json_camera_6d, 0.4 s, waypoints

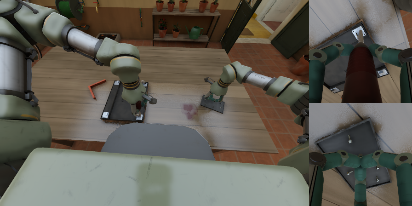R 381 -27 702, 0 53 85, 98 -16 10, 0, tips 0 -8 131, 6 4 131, -7 4 131. L -78 15 482, 0 54 84, -6 84 -54, 25, tips 0 22 145, 17 -9 145, -17 -9 145. Base. Camera 1366, 0 -53 -85
{"right": {"position": [0.381, -0.027, 0.702], "rotation": [-0.189, -0.831, 0.523, 0.982, -0.162, 0.098], "gripper": 0.000, "thumb": [0.000, -0.008, 0.131], "index": [0.006, 0.004, 0.131], "middle": [-0.007, 0.004, 0.131]}, "left": {"position": [-0.078, 0.015, 0.482], "rotation": [0.998, 0.048, -0.033, -0.058, 0.841, -0.539], "gripper": 0.025, "thumb": [0.000, 0.022, 0.145], "index": [0.017, -0.009, 0.145], "middle": [-0.017, -0.009, 0.145]}, "base": [0.000, 0.000, 0.000]}

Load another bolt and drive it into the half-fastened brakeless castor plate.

{"right": {"position": [0.381, -0.026, 0.702], "rotation": [-0.189, -0.831, 0.523, 0.982, -0.162, 0.098], "gripper": 0.000, "thumb": [0.000, -0.006, 0.130], "index": [0.004, 0.003, 0.129], "middle": [-0.005, 0.002, 0.129]}, "left": {"position": [-0.078, 0.024, 0.493], "rotation": [0.998, 0.047, -0.034, -0.058, 0.841, -0.539], "gripper": 0.010, "thumb": [0.001, -0.001, 0.133], "index": [-0.006, 0.009, 0.127], "middle": [0.007, 0.003, 0.128]}, "base": [0.000, 0.000, 0.000]}
